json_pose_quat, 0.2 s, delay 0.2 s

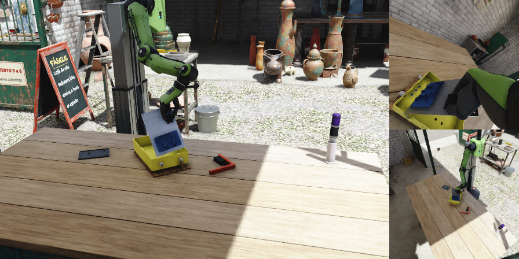R 400 -561 981, -9 9 -99, -69 -73 0, 14, tips 15 27 123, 15 67 126, 7 45 63, -10 43 56. Base. Camera 1126 -2126 1590, -33 87 -37, 94 35 -3
{"arm": {"position": [0.400, -0.561, 0.981], "rotation": [0.024, -0.927, 0.370, 0.057], "gripper": 0.014, "thumb": [0.015, 0.027, 0.123], "index": [0.015, 0.067, 0.126], "middle": [0.007, 0.045, 0.063], "ring": [-0.010, 0.043, 0.056]}, "base": [0.000, 0.000, 0.000]}

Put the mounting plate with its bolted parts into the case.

{"arm": {"position": [0.399, -0.563, 0.984], "rotation": [0.019, -0.925, 0.376, 0.054], "gripper": 0.000, "thumb": [0.020, 0.063, 0.107], "index": [0.023, 0.026, 0.105], "middle": [0.007, 0.044, 0.063]}}
